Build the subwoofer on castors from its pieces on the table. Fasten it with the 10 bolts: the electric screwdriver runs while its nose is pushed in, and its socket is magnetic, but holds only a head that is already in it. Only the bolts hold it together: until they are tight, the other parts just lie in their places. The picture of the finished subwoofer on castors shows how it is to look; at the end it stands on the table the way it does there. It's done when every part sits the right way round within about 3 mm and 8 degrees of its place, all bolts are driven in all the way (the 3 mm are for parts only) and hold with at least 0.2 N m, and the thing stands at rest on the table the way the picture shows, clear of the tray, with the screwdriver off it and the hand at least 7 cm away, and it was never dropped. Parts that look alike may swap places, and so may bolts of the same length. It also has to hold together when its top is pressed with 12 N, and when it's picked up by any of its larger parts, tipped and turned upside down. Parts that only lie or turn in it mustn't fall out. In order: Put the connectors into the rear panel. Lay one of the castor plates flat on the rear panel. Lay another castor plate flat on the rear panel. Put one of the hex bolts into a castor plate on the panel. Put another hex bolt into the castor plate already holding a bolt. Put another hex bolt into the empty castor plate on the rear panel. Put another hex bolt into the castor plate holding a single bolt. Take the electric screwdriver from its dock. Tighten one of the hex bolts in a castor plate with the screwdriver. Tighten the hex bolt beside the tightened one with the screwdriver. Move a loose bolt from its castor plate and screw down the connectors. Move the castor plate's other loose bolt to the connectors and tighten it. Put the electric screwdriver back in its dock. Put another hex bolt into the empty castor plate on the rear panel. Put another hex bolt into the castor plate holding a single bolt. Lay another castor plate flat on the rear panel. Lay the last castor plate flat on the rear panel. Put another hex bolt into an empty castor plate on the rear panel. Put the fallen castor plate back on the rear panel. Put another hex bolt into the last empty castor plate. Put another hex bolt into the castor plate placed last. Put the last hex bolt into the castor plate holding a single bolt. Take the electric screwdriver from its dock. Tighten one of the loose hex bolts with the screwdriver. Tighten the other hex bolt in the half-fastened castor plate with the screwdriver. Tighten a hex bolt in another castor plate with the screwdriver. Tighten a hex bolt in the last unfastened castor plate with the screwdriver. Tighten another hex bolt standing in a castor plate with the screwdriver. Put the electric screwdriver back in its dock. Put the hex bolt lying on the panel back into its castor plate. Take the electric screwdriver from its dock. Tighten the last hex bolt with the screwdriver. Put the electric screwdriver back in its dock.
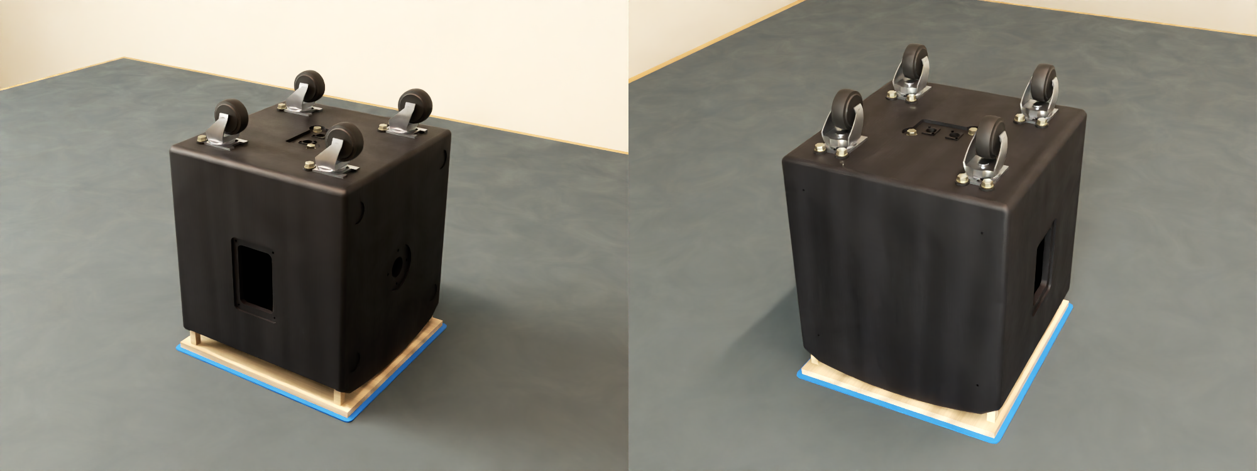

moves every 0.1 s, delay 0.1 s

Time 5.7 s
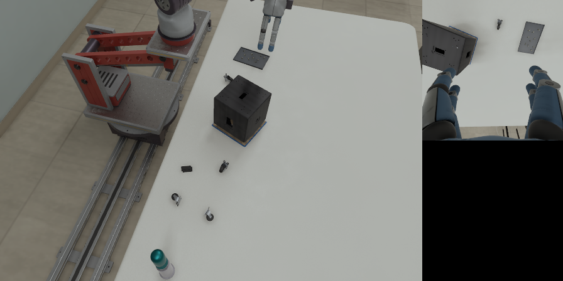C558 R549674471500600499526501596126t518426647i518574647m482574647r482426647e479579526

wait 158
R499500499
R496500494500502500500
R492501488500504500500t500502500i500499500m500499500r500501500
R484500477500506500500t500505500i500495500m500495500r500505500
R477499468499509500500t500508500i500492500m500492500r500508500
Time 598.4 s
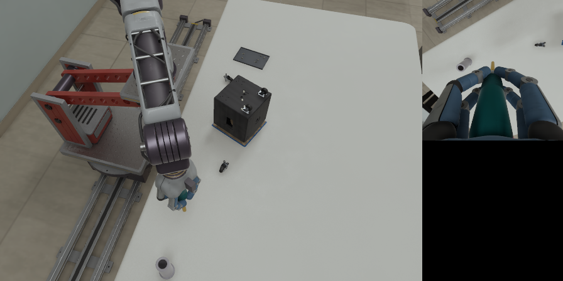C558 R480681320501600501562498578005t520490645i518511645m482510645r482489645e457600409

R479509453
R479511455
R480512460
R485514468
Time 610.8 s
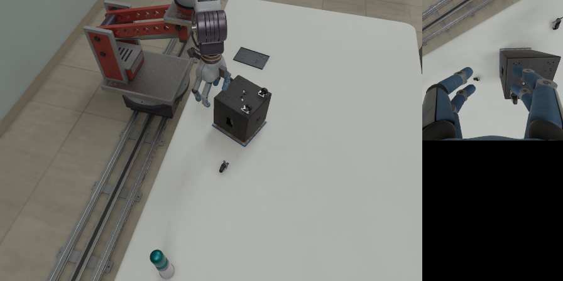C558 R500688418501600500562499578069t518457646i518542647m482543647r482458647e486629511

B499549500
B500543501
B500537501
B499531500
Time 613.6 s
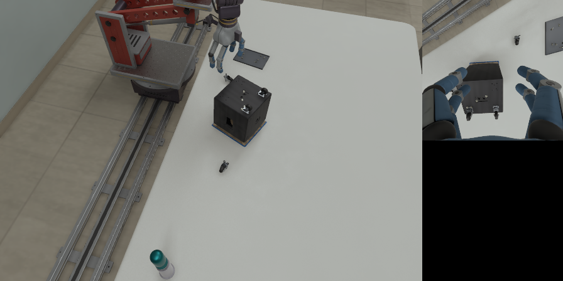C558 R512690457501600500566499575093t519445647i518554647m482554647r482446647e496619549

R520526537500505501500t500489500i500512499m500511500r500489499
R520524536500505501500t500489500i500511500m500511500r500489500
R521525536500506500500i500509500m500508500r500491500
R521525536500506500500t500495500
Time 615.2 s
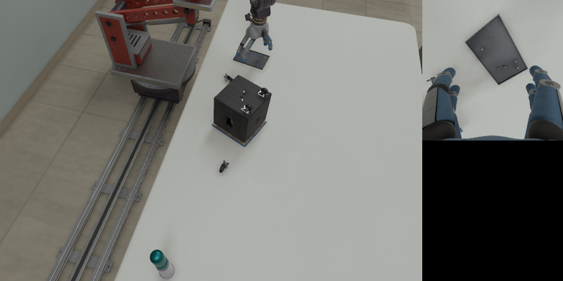C558 R546733517500600499586501551126t519426647i518574647m482574647r482426647e515601573

R503503505
hold
R500500500
hold
hold
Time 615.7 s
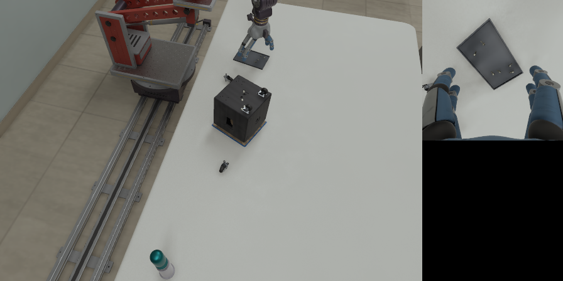C558 R548735520500600500587500550126t519426647i518574647m482574647r482426647e516602574

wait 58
R500500500500501500500t500503500i500497500m500498500r500502500
R501500500500503499500t500506500i500494500m500494500r500506500
R502501501500508499500t500509500i500491500m500491500r500509500
R502501502501515498500t500510500i500490500m500490500r500510500
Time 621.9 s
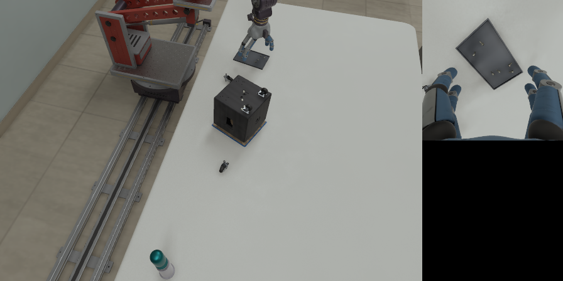C558 R548735520500600500588500547124t519430647i518570647m482569647r482430647e516602574

R503502503502522498500t500510500i500490500m500490500r500510500
R503502504502526497500t500507500i500489500m500490500r500511500
R505503504502528497500t500506500i500489500m500490500r500511500
R506502503503531497500t500505500i500489500m500490500r500511500
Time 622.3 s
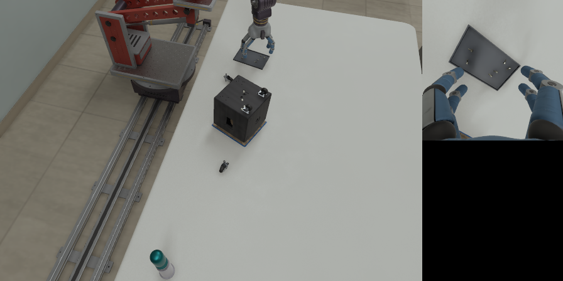C558 R549736521504600502599496516099t519442647i518557647m482557647r482443647e516602573

R507503502503532497500t500506500i500489500m500490500r500511500
R506502502503531497500t500507499i500489495m500490497r500511495
R505502502503530496500t500508500i500489491m500489493r500511491
R505502501503531496500t500508499i500489487m500489489r500511487
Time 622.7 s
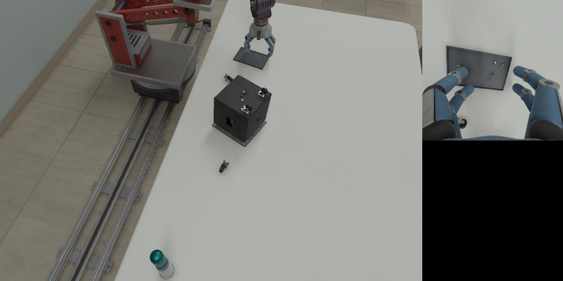C558 R552737522509600503595492471077t518449647i518542645m482544646r482457645e516602573

R505502499502531497500t500509496i500490488m500490487r500510488
R505502499502530497500t500509492i500490492m500490490r500510492
R505502499502530496500t500509489i500490496m500490494r500510496
R504502499503531496500t500509488i500490499m500490498r500510499
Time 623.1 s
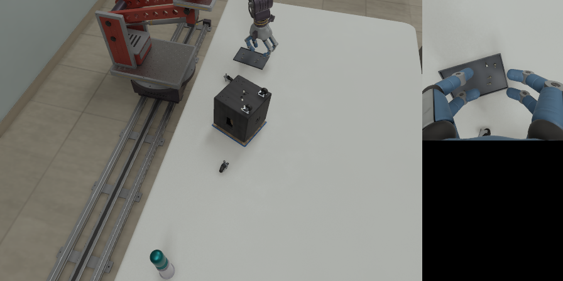C558 R554738522515599501573489433053t518461641i518529631m482531632r482470631e516602573

R504503498503532497500t500509491i500490499m500490499r500510499
R504503497503531497500t500509496i500489500m500490500r500511500
R503503497502529497500t500507499i500489500m500489500r500511500
R502503498502529497500t500506500i500495500m500495500r500505500
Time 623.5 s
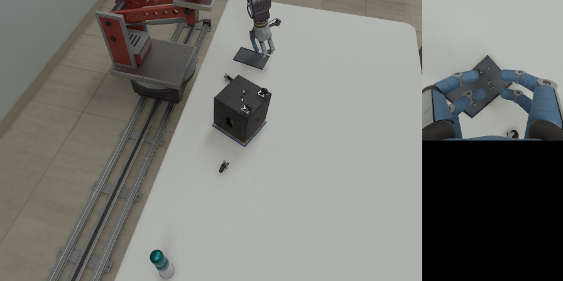C558 R556739521519598497535490407029t518472631i518518631m482519631r482482631e516602573

R502504498502528497500t500506500i500496500m500495500r500504500
R501507499502523497500t500508500i500498500m500496500r500502500
R500510500501516498500t500509500m500497500
R501512501501509499500t500506500
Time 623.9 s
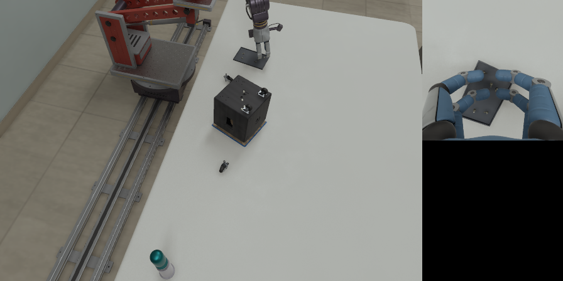C558 R557741520521597492499492400016t518481631i518512631m482513631r482488631e516603572

R501512501500504500500t500505500
R500510501500501500500t500501499i500498499m500498499r500502499
R500505500t500503498i500494497m500494497r500506497
R500502500t500505497i500491495m500490495r500509495
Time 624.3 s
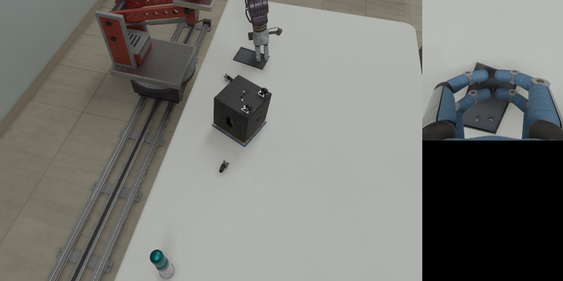C558 R557745520521597491494493400010t518486631i518511631m482512631r482488631e518605570

Rt500502501i500502501m500502501r500498501
Rm500504502r500496502
Ri500506503
hold
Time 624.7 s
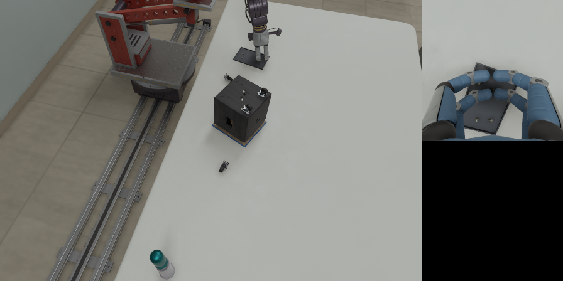C558 R557746520521597491494493400006t518489631i518510630m482510630r482490630e518605570

hold
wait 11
R500502499
R500505499
R500506499
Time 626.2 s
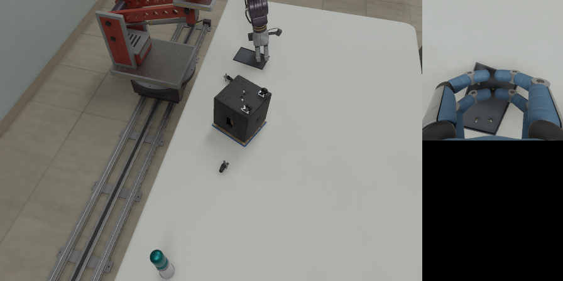C558 R557746520521597491494493400007t518488631i518511630m482511630r482489630e518605570

R500506499
R500505499
R500504500
R500503500
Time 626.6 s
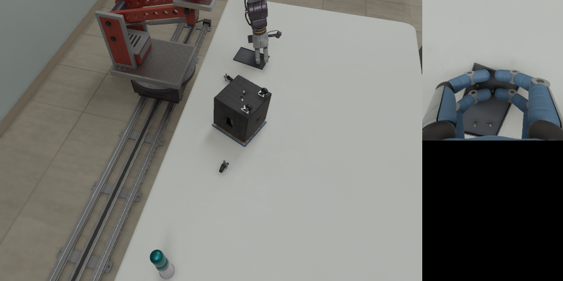C558 R557749520521597492494493400007t518488631i518511630m482511630r482489630e519607568

hold
hold
hold
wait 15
R500500500500500499500
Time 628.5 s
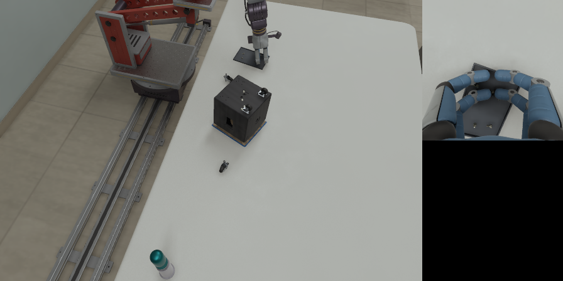C558 R557749520521597491494493400007t518488631i518511630m482511630r482489630e519608568

R500500500500501499500
R500500500500502499500
hold
hold
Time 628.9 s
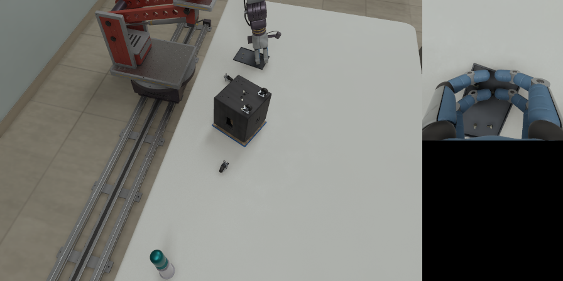C558 R557749520522597491492493401007t518488631i518511630m482511630r482489630e519607568

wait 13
Rt500502499i500499500m500499500r500501500
Rt500506499i500496500m500496500r500504500
Ri500495500m500495500r500505500
Rt500505500i500495500m500495500r500505500
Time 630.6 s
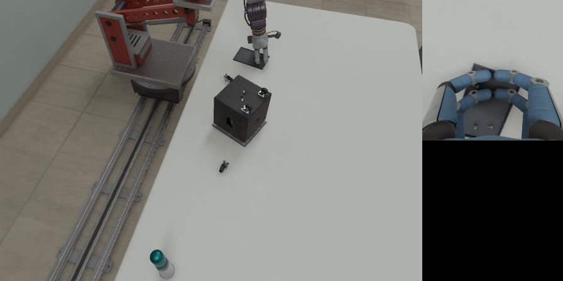C558 R557749520523597491492493401002t518492630i518510631m482509630r482491630e519607568

Rt500501500i500498500m500499500r500501500
Rt500499499i500499498m500498498r500502498
Rt500499499i500499498
hold
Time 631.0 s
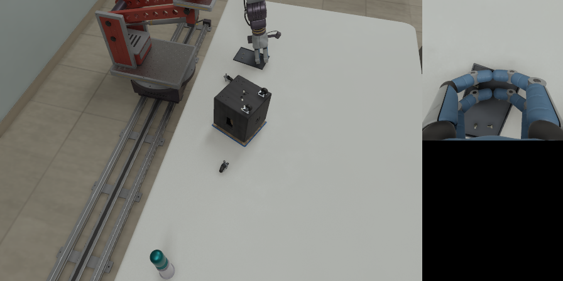C558 R557749520523597491492493401000t518493630i518507630m482509631r482491631e519607568

hold
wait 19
R500499500t500502499i500497499m500496498r500505498
R500495500i500497498m500495497r500505497
R500490500
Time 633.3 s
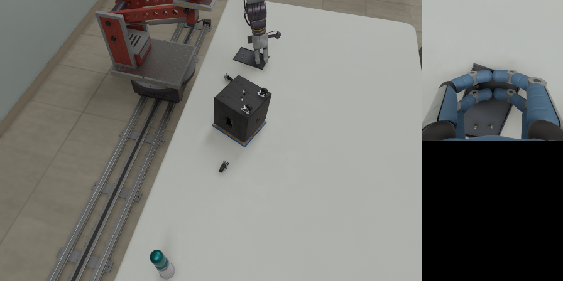C558 R557749520523597491492493401000t518493630i518507630m482509630r482491631e519607568

R500484498
R499478493501501498500
R497471486501504496500
R495465478502506494500
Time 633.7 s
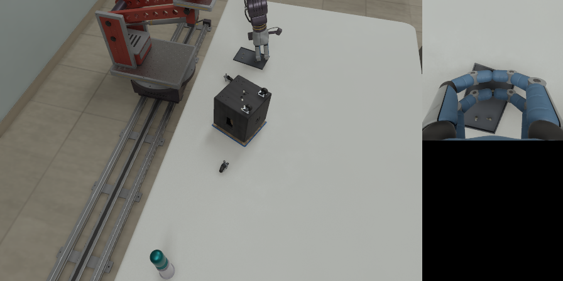C558 R557743519523597491491493401000t518493630i518507629m482509630r482491631e516604571

R495462472503507492500
R494461468503508490500
R493461468502508489500
R492464469501508488500
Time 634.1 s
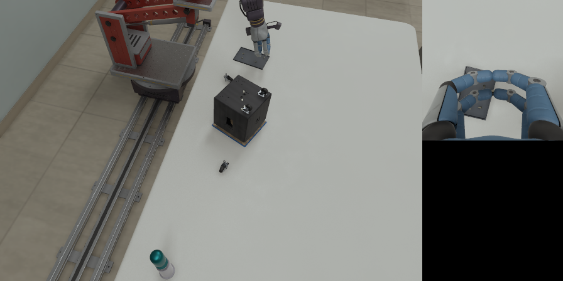C558 R555728508533594492481498402000t518493630i518507629m482509630r482491631e508600572

R493469469500507488500
R494473467499507488500
R493476464498507487500
R492479460497507486500
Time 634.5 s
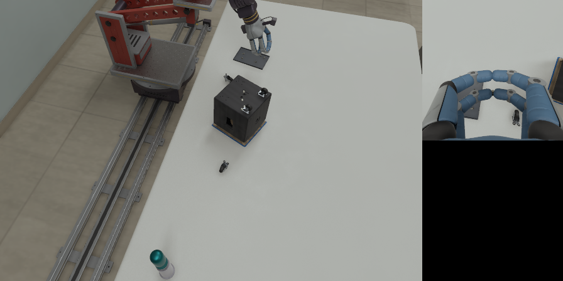C558 R553714495547587488471503404000t518493630i518507629m482509630r482491631e501598571

R492482457497507486500
R492485456496508486500
R492487457494508486500
R492489459493507487500
